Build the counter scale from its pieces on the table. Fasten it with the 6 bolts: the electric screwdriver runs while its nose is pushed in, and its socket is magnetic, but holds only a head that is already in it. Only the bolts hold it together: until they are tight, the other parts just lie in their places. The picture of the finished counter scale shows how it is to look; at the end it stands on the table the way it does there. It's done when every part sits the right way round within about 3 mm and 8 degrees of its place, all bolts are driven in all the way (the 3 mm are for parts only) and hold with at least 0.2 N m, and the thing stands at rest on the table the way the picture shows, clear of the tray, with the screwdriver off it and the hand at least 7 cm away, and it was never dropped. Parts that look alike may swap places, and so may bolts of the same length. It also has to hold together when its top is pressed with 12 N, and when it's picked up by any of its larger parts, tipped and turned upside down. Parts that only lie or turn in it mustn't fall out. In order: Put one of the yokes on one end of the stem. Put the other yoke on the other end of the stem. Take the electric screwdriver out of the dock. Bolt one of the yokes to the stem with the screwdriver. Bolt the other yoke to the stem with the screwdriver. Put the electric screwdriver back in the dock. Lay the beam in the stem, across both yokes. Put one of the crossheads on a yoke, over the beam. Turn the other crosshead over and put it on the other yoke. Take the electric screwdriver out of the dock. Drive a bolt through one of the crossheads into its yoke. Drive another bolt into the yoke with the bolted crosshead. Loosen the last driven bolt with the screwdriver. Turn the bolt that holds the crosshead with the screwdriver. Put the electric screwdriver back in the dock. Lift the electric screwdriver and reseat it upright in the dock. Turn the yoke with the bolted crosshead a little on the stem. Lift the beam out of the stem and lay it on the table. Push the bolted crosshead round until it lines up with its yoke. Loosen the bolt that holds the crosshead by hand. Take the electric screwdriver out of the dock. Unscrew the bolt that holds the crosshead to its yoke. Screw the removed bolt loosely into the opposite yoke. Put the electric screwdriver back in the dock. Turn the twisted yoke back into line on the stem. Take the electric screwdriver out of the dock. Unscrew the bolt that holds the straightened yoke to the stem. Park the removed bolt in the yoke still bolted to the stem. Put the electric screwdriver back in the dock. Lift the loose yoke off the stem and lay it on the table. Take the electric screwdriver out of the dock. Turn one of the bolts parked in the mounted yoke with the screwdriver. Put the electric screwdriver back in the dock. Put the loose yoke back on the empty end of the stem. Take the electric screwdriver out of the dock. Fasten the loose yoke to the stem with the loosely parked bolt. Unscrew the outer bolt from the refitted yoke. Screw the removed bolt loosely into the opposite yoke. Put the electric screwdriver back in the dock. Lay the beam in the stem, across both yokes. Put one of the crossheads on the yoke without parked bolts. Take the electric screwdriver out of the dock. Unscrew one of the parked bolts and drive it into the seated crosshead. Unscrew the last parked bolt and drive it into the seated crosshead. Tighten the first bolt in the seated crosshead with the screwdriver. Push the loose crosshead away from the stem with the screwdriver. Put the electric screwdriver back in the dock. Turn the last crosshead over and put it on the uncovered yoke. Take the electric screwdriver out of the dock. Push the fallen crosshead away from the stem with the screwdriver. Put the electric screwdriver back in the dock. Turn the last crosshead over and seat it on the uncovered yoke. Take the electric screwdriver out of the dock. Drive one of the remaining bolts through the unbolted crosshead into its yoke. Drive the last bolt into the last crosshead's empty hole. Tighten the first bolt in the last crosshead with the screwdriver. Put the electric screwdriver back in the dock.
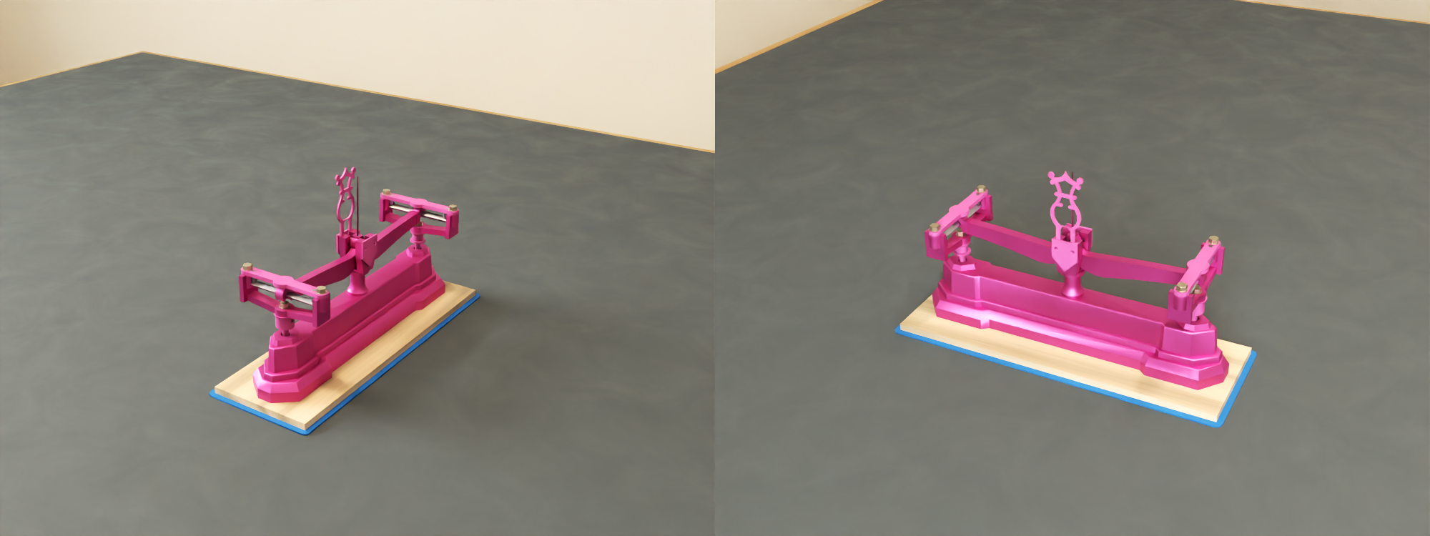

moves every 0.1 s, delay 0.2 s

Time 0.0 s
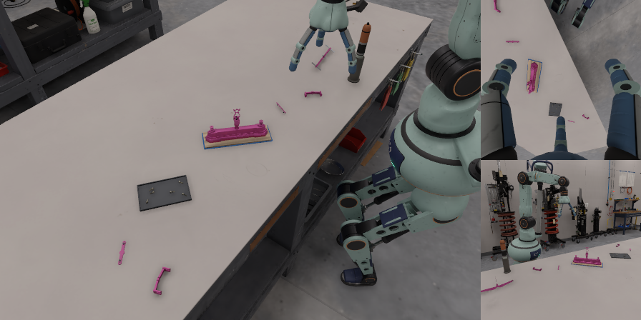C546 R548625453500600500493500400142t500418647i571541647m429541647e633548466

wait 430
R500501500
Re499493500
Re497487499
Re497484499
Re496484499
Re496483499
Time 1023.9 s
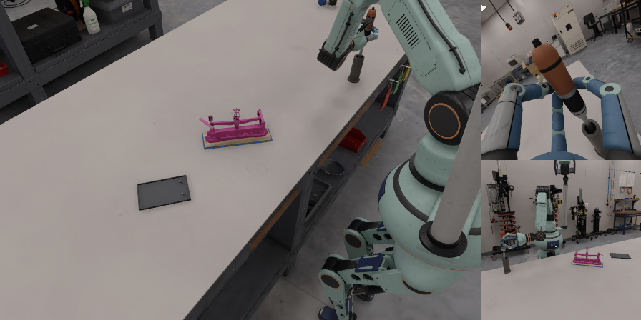C546 R608658562560500580540587470020t500484641i523515644m490499638e582580476

Ri467475473
Rm516511496
Ri468475473
hold
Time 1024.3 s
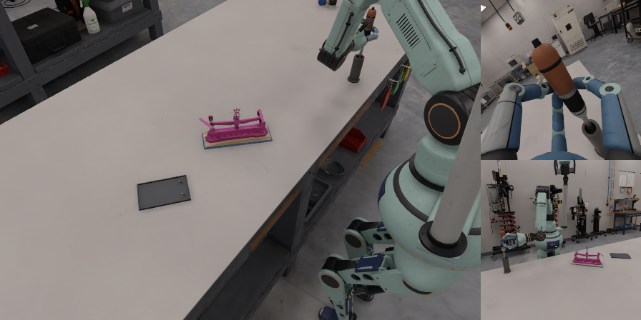C546 R608658562560500580540587470020t500484640i523515644m490499637e582580476

hold
Rm516512496
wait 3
Rt500507497
hold
hold
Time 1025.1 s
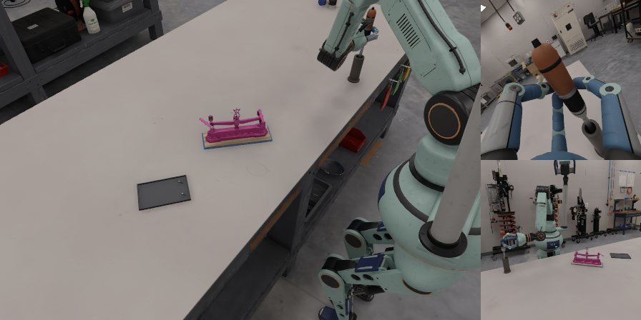C546 R608658562560500580540587470020t500484641i523515644m490500638e582580476

hold
Rm517513496
hold
hold
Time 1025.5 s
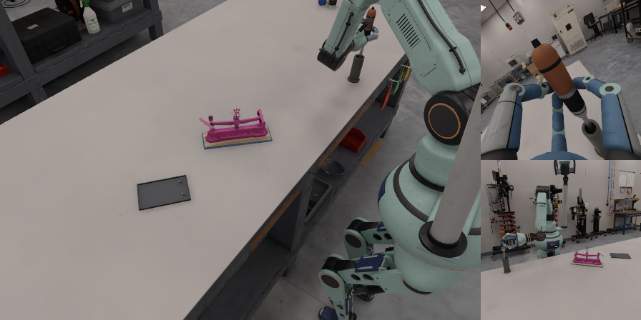C546 R608658562560500580540587470020t500484641i523515644m490500638e582580476

Ri468476473
hold
hold
hold
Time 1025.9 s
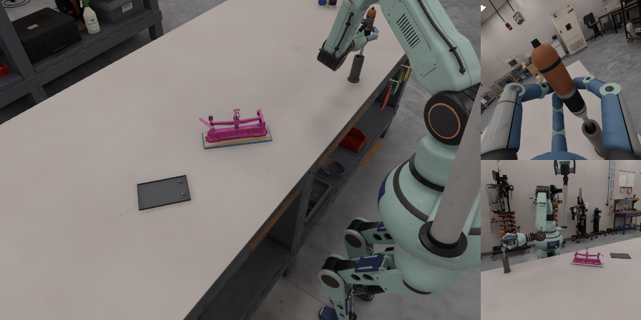C546 R608658562560500580540587470020t500484641i523515644m490500638e582580476

hold
hold
Rm517513495
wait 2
Rm516514496
Rt500506497
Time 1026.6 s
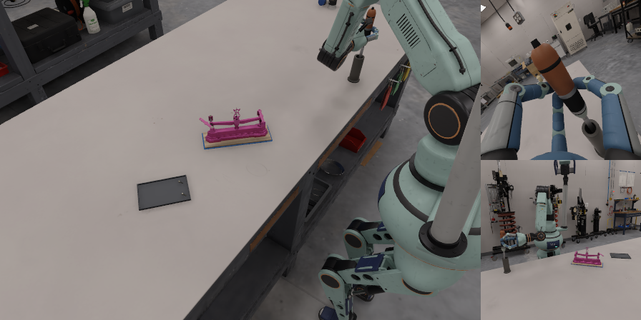C546 R608658562560500580540587470020t500484641i524515644m490500638e582580476

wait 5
Ri467476473
hold
hold
Rt501506497
Rt501506497
Rt501506497
Rt501506497
Rt501506497
Rt501506497
Rt501506497
Rt501506497
Rt501506497
Rt501506497
Rt501506497i467477473
Rt501505497
Rt501505497
Rt501505497
hold
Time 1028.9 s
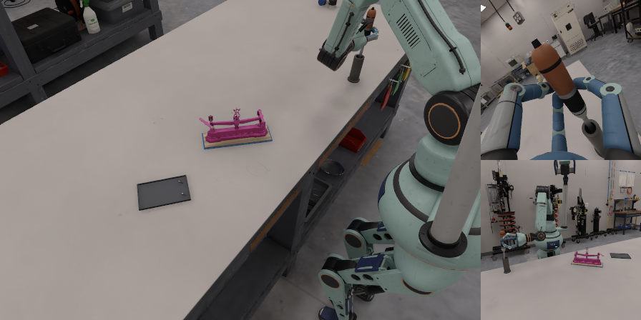C546 R608658562560500580540587470020t500484641i523516644m489500638e582580476

hold
Rt501505498
Rt501505498
Rt501505498
Rt501506497
Rt501506497
Rt501505497
Rt501505497
Rt501505497
Rt501505497
Rt501505498
R500499501t501505498
R500499501499500500500t501505498
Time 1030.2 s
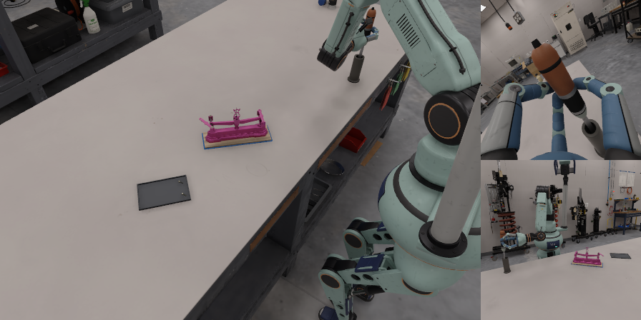C546 R608658562560500580540587470020t500484641i523516644m489500638e582580476

R500499501498499501500t501505497
R500499502498499501500t501505497
R500499502497500501500t501505497
R499498503496500501500t501505498
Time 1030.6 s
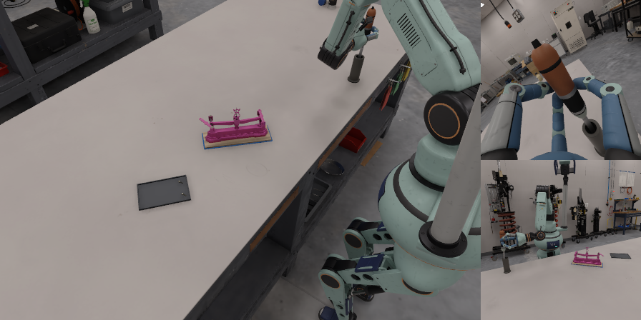C546 R608658563559502580540586468020t500484641i523516644m489500638e582579475

R499498504496500500500t501505498
R499499504496500500500t501505498
R498499504496500499500t501505497
R497499504496500498500t501505497
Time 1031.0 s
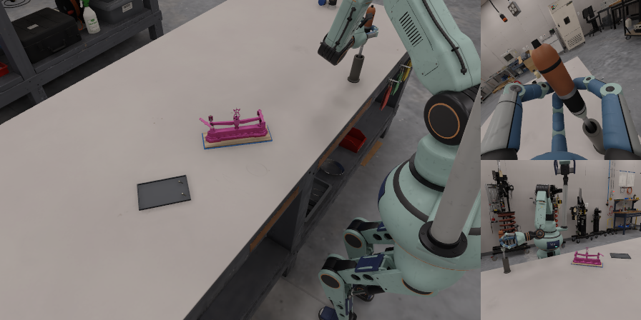C546 R608658564560507580539585464020t500484641i523516644m489500638e583578474

R495500504496500497500t501505497
R494502504496500496500t501505497
R494502504496500495500t501505498
R495501504496500495500t501505498
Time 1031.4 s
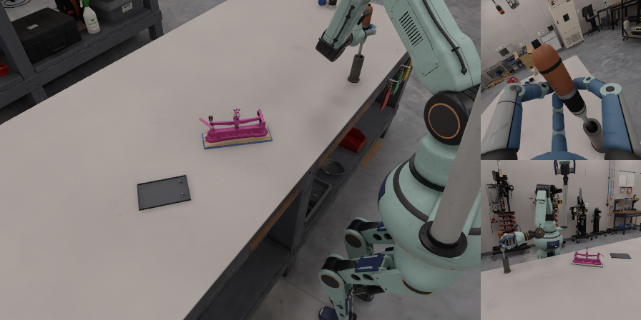C546 R606658566560509579542581459020t500484641i523516644m489500638e583577474

R495501504497499495500t501505498
R495501504497499495500t501505497
R495501504496500496500t501505497
R494500504496500496500t501505497
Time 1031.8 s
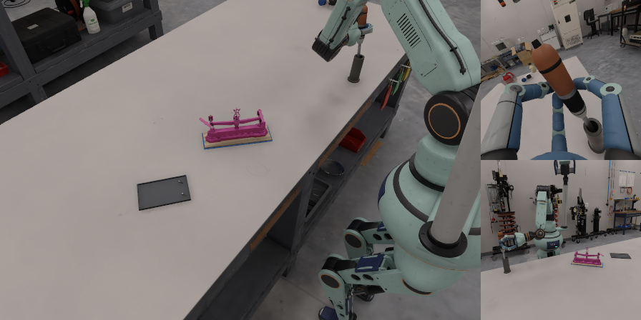C546 R603659568560509579549574455020t500484641i523516644m489500639e581580475

R494500504497500495500t501505498
R495501503497500495500t501505498
R495501503497500496500t501505497
R495501503497500496500t501505497
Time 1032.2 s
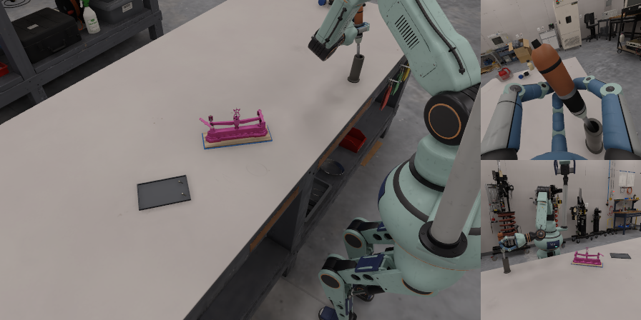C546 R601660570561509579553569451020t500484641i523516644m489500639e580581475

R496501503498500497500t501505497
R497500502499500498500t501505498
R499499501499500499500t501505498
Rt501505498
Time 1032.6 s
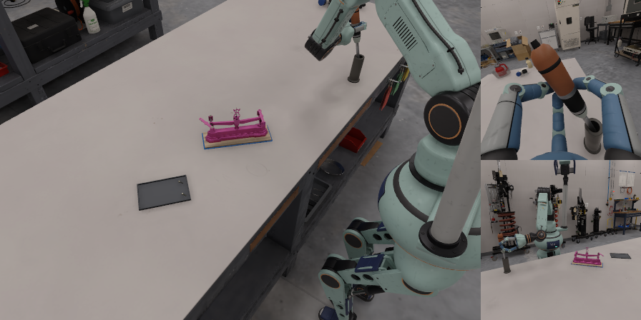C546 R599660571562509578557564448021t500484641i523515644m489500638e579583476

Rt501505497m516513495
R500500500t501505497
Rt501505497
Rt501505498i467477473m516513496
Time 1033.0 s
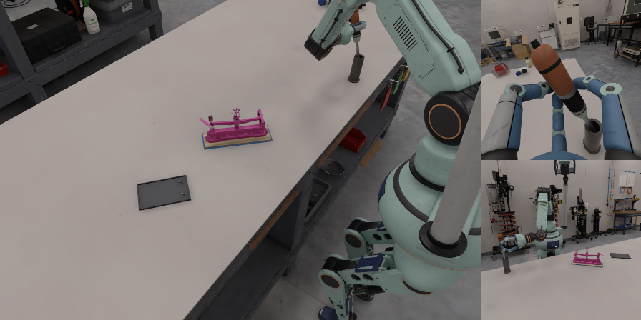C546 R599660571562509578557564448020t500484641i523515644m489500638e579583476

Rt501504498
Rt501504498
Rt501505498
Rt501505498
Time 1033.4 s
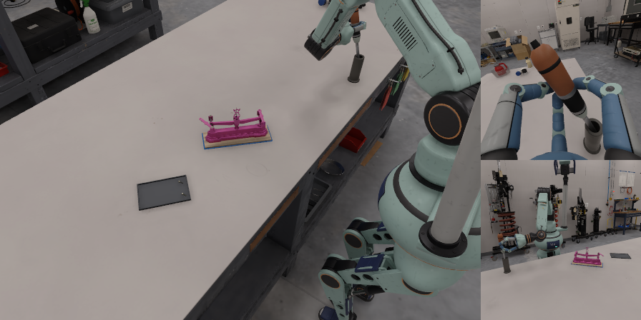C546 R599660571562509578557564448021t500484641i523515644m489500638e579583476

Rt501505498
Rt501505498
Rt501505498
Rt501505497
Rt501505497
Rt501505497
Rt501505498i467477474
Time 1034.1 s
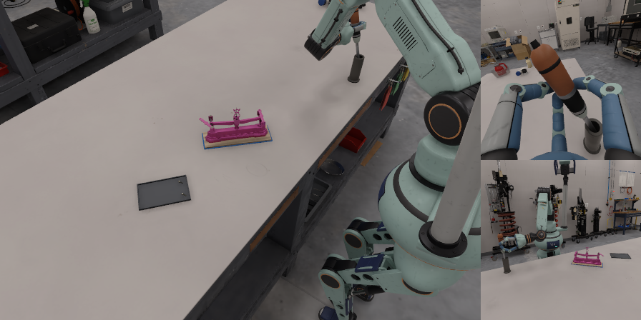C546 R599660571562509578557564448021t500484641i523515644m489500638e579583476

Rt501504498
Rt501505498
Rt501505497i467477473
Rt501505497
Rt501505498
Rt501504498
Rt501504498
Rt501505498
Rt501505498
Rt501505498
Rt501505498i467478474
Rt501505498
Rt501505497
Rt501505497
Rt501504497
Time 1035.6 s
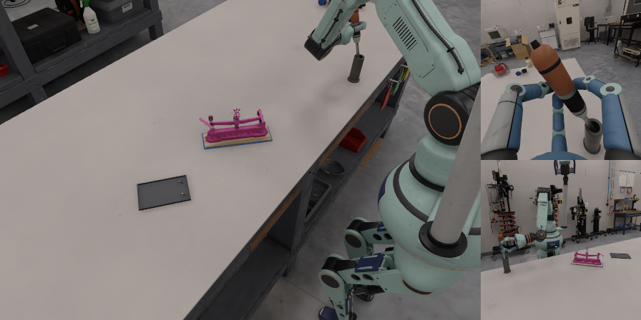C546 R599660571562509578557564448021t500484641i523516644m489500639e579583476

Rt501504498
Rt501504498
Rt501504498i466477473
Rt501505498
Rt501505498
Rt501505498i467478474
Rt501504497
Rt501504498
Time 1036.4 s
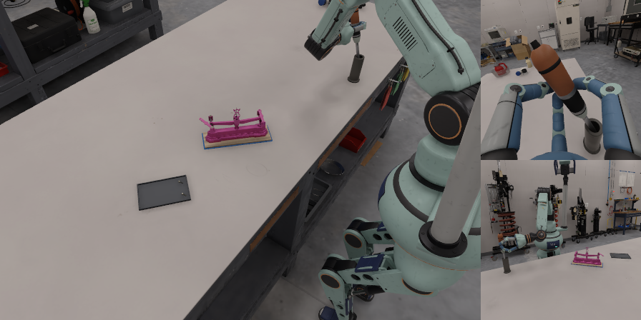C546 R599660571562509578557563448021t500484641i523516644m489500638e579583476

Rt501504498
Rt501504498i466477473
Rt501505498
Rt501505498
Rt501504498i467478474
Rt501504497
Rt501504498
Rt501504498i466477473
Rt501504498
Rt501504498
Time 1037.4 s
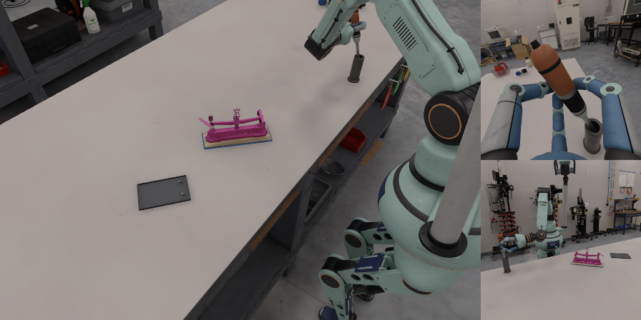C546 R599660571562509578557563448021t500484641i523516644m489500638e579583476

Rt501504498i467478474
Rt501504498
Rt501504498i466478473
Rt501504498
Rt501504498
Rt502504498
Rt502504498
Rt502504498
Rt502504498
Rt502504498
Rt502504498
Rt502504498
Rt502504498
Rt502504498
Rt502504498
Rt502504498
Rt502504498
Rt502504498
Rt502504498
Rt502504498i467478474m516513496
Rt502504498
Rt502504498i466477473
Rt502504498
Rt502504498
Rt502504498i467478474
Rt502504498
Rt502504498i466478473
Rt502504498
Rt502504498
Rt502504498
Rt502504498
Rt502504498
Rt502504498
Rt502504498
Rt502504498
Rt502504498
Rt502504498
Rt502504498
Rt502504498
Rt502504498
Rt502504498
Rt502504498
Rt502504498
Rt502504498i467478474
Rt502504498
Rt502504498i466477473
Rt502504498
Rt502504498
Rt502504498i467478474
Rt502504498
Rt502504498
Rt502504498i466477473
R499500500t502504498
R498501500499500499500t502504498
R498501501t502504498i467478474
R498500501499500499500t502504498
Rt502504498m516512495
R499500501500499499500t500512493i469480481m516497490
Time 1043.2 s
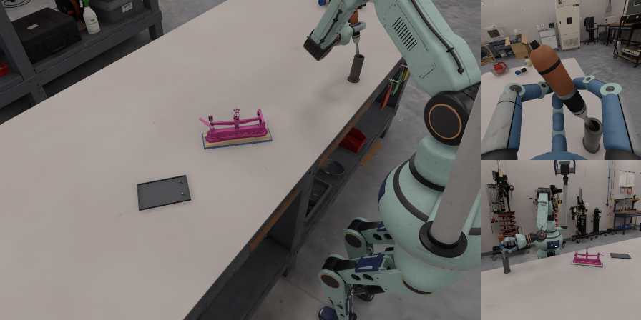C546 R599661571562509578558562447021t500484641i523516644m489500639e579584476

R499500501500499499500
R499500501499500499500i469480480
R498500501t500510495i468480479m514499493
R498501501499500499500t500509495
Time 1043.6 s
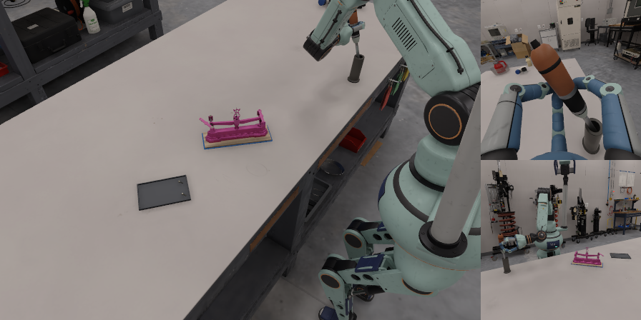C546 R598661572561509578559561447019t500485640i523516644m490499637e578584476

hold
R500499500m514500494
Ri468480478
hold
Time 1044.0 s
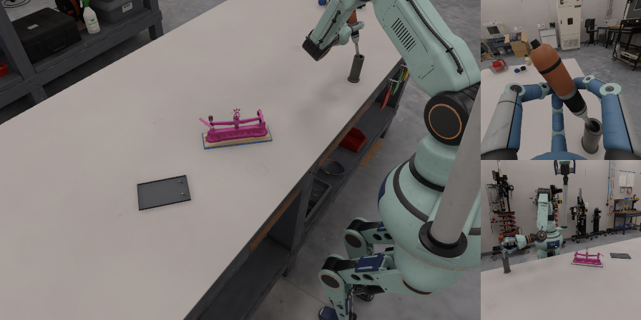C546 R598661572562509578560559446019t500485640i523515644m490499637e578585477

R500500500
Rm514501494
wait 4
Rm514502494
Ri468479477
R500500500500500500500
hold
hold
Rm515503494
Rm515503495
Ri467480477
Rt500508496
hold
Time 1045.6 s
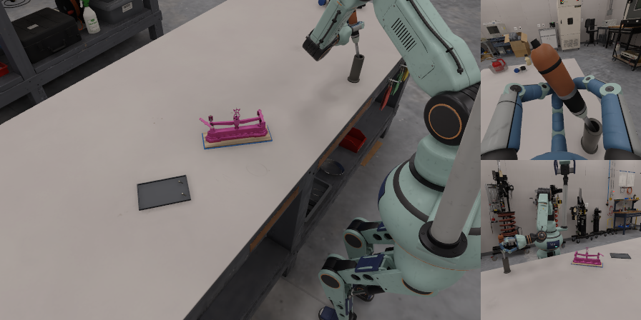C546 R598661572562509578560559446019t500485640i523515644m490499637e578584477

hold
Rm515504494
hold
Ri467479476
hold
hold
Rm515505495
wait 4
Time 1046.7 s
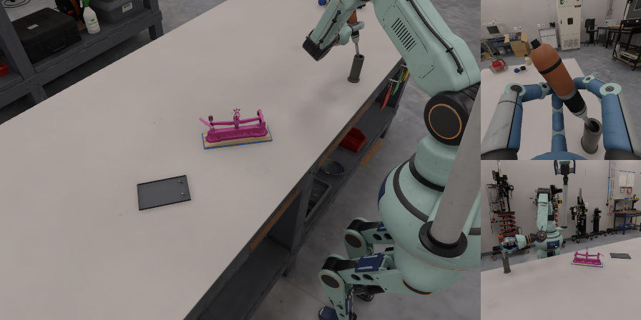C546 R598661572562509578560559446019t500485640i523515644m490499637e578584477

Ri467479475
Rm515506495
hold
hold
Ri466479475
Rt500507496
hold
Ri466479474
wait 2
Rm515507495
hold
Ri466478474
Rm515507496
